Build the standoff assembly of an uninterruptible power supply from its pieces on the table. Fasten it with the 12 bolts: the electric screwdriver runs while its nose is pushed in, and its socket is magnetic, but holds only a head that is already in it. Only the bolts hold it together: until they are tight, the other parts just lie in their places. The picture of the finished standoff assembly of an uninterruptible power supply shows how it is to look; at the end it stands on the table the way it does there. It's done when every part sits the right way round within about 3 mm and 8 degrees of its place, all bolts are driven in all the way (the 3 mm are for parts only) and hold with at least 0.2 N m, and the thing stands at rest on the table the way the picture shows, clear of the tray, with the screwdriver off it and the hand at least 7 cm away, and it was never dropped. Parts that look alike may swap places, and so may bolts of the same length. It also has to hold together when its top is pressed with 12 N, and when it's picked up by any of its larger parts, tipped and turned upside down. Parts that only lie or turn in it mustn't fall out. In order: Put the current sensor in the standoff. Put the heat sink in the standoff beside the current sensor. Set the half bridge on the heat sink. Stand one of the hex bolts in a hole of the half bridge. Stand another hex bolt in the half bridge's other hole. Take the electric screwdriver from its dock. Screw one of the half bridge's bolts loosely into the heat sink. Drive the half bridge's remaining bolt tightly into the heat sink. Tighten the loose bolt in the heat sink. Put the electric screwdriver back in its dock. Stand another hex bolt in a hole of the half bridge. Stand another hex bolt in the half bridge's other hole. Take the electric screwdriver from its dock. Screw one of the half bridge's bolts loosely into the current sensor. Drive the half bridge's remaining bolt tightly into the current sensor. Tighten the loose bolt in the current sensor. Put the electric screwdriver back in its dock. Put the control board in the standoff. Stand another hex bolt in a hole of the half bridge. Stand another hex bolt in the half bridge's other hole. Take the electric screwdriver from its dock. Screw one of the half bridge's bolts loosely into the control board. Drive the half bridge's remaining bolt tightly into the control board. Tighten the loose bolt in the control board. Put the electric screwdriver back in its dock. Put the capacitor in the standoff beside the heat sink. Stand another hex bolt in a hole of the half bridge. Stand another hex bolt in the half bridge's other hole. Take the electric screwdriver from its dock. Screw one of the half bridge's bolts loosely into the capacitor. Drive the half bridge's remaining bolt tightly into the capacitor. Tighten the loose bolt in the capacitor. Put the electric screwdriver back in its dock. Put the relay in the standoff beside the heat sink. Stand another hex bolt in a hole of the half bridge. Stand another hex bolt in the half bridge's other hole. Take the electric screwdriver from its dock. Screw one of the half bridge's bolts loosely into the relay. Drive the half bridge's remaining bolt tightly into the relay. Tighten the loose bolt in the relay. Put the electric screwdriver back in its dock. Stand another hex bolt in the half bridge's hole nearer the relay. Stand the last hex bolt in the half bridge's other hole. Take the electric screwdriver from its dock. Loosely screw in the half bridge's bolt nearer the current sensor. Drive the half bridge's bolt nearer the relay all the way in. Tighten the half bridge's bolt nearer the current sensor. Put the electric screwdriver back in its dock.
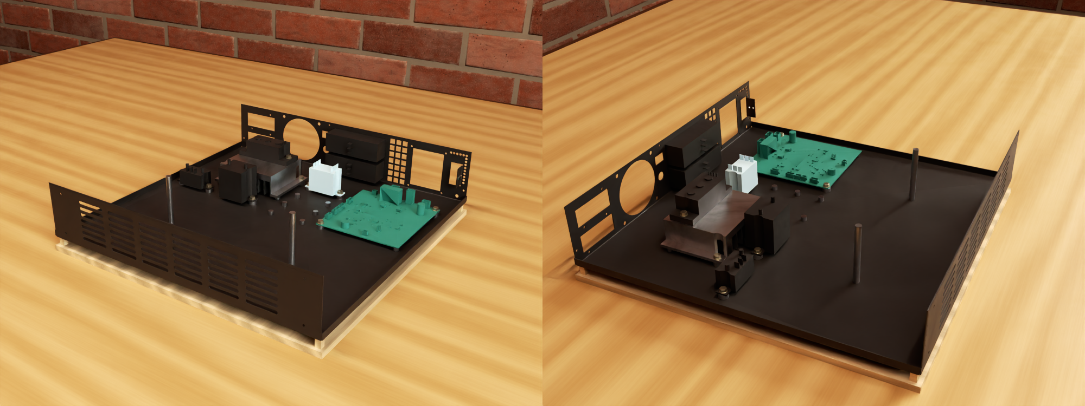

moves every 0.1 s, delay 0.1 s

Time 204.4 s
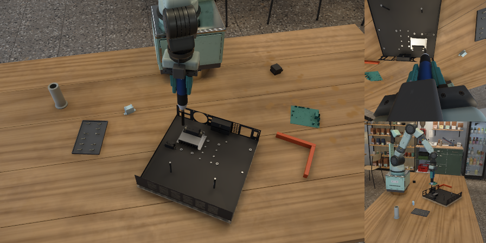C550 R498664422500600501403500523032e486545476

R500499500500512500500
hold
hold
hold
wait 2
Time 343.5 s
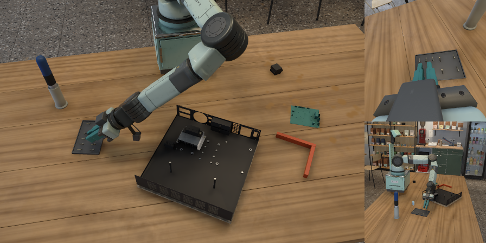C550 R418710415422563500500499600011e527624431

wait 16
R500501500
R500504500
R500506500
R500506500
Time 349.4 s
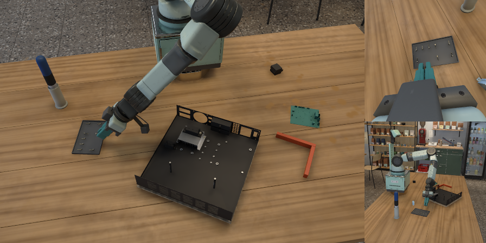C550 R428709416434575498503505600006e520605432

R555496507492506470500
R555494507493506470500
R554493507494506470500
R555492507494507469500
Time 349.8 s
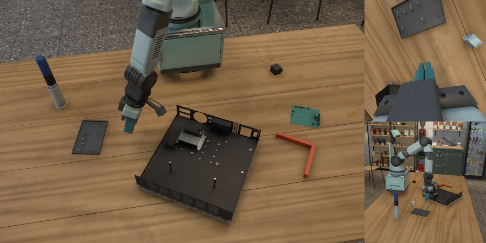C550 R455706420477597491518514597006e494575441

R555492506495507469500
R556492506496506469500
R556492506497506469500
R550494505498506473500
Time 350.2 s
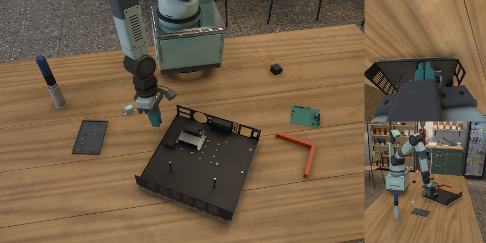C550 R479703423519597484532509594006e461568455

R542497503499505477500
R529504501499503484500
R516510499
R507508499500501497500
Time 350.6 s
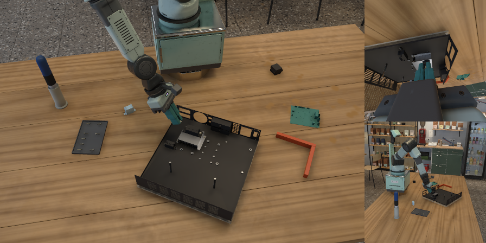C550 R494703424544588481539501592006e440578461

hold
R500500500500500499500
hold
hold
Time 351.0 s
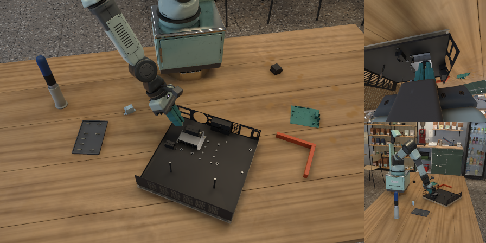C550 R495704424545587480539500592006e438582461

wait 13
R501501500
R502502500
R503503499
R503504498
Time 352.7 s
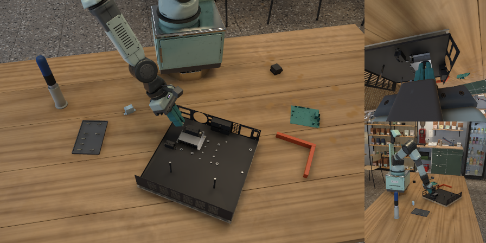C550 R496704424546587480539500592006e437582461

R503504499
R503503499
R502502499
R501502499
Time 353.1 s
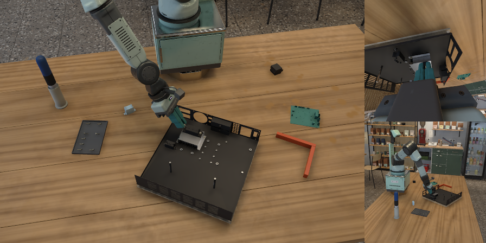C550 R497706423546587481539500592006e437584459

R501502500
R501502500
hold
R499501500
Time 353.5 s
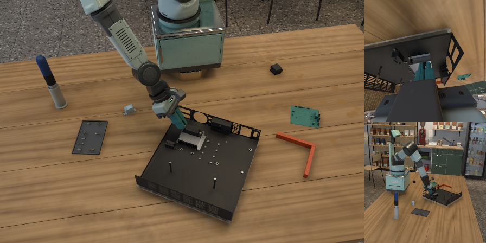C550 R498707423546587481539500592006e437585458

R499501500
R500501499
R500501499
R500501500
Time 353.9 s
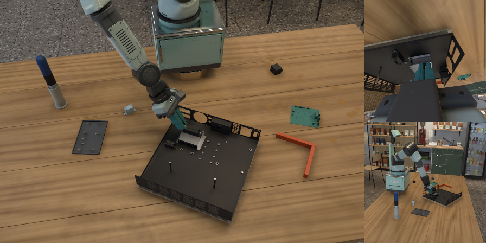C550 R497707423546587480539500592006e437586458

R501501501
hold
hold
R500501500
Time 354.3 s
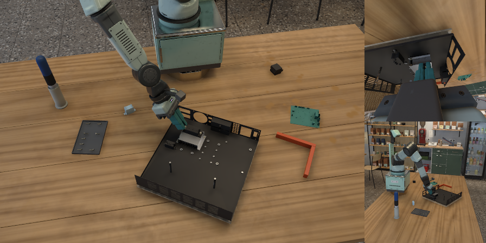C550 R497708423545587480540500592006e437586458

hold
hold
R500501500
hold
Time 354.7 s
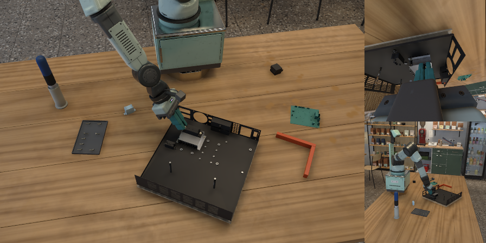C550 R497708423546587480539500592006e437586458

R500502500
R500502500
R500502500
R500502500
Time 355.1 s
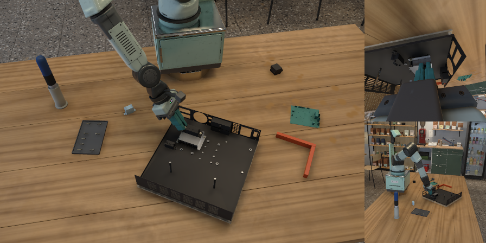C550 R497708423546587480539500592006e437587458

R500502500
R500502500
R500502500
hold
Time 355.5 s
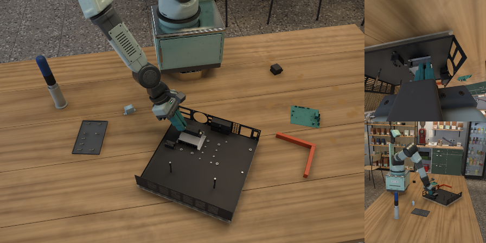C550 R497709423546587480539500592006e436588458

R500500500
hold
hold
hold
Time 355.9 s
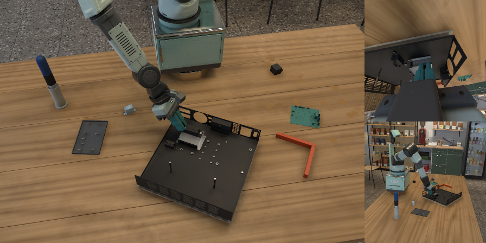C550 R497709423546587480539500592006e436588458

hold
hold
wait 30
R500499500500500500509
hold
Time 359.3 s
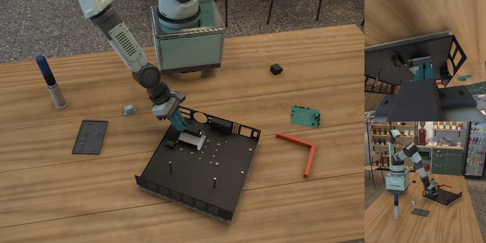C550 R497709423546587480539500592006e436588458

hold
hold
hold
R500497500
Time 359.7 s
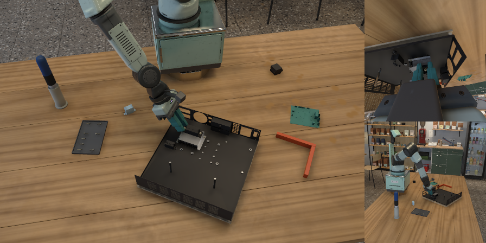C550 R497709423546587480539500592015e436587458

R499492501
R494485502500500501500
R489479504500500501540
R477477509501500502540
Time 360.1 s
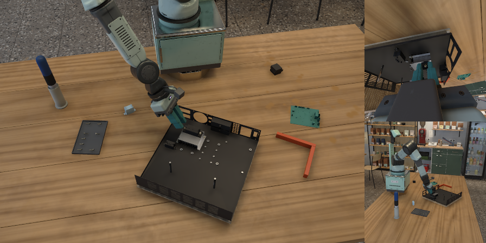C550 R496704424545587480539500592015e438583460

R463478513502500504537
R455478515503500505500
R452480516503500505500
R452482517503500505500
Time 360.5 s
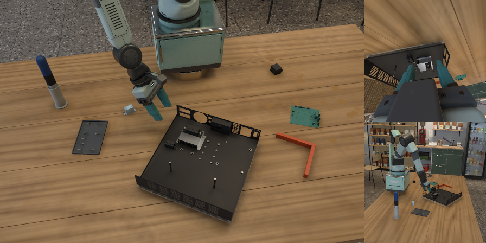C550 R479694429540590483540500592058e442568469

R452482517503501506500
R452482516503501506500
R454482515503500506500
R453481516503500506500
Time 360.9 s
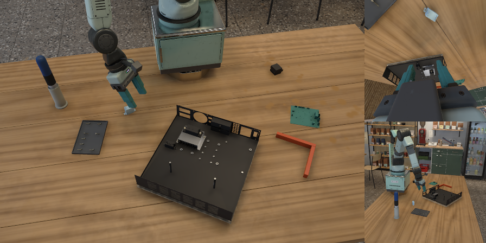C550 R458686437532594486541500591058e448558478

R453481516503500506500
R454482516503500505500
R452482516503500505500e500494514
R452482516503500506500
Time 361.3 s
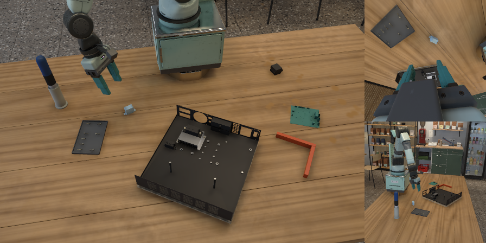C550 R437678444524597490541499591058e451553484

R452482517503500506500
R453482516503501506500
R451481516502501506500
R453482516502500505500
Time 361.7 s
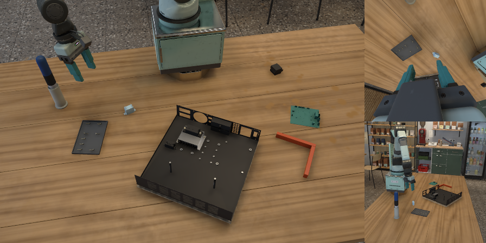C550 R416669451515599494542499591058e451551488

R453481516503500505500
R453482516503500506500
R452483517503501506500
R456485516502501505500
